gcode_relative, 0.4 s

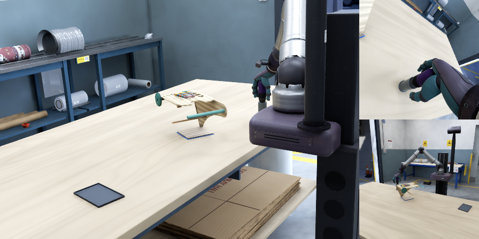R 430 -486 118, 0 0 -100, 92 -39 0, 66, tips 15 7 125, 21 87 125, 4 88 125, -13 88 122, -28 90 109. Base. Camera -508 1315 622, 59 -75 -28, -80 -60 -6

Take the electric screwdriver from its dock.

G91 G1 X-0.2 Y-0.5 Z-5.1 A0.0 B0.0 C0.0 S66.3
